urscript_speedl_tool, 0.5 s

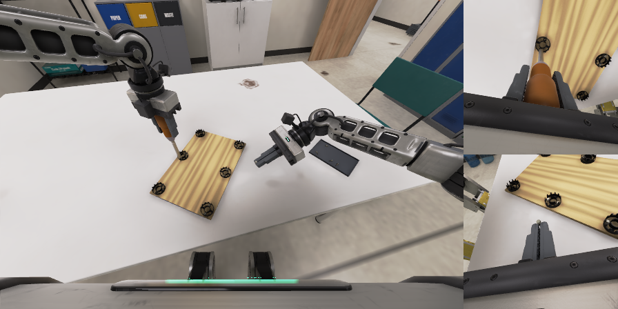R 87 398 280, -80 52 -29, -35 0 94, 2. L -187 312 333, 0 100 -1, 92 0 -39, 37. Base. Head 0 52. Camera 462, 0 79 62, 100 0 0

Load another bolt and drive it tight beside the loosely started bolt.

speedl(in_tool([0.000, 0.000, 0.000, 0.00, 0.00, 0.00]), a=5) # right
rq_move(255) # right
speedl(in_tool([0.001, -0.002, 0.004, 0.00, 0.00, 0.00]), a=5) # left
rq_move(193) # left
set_base([0.000, 0.000, 0.000])
set_head([0.00, 0.00])
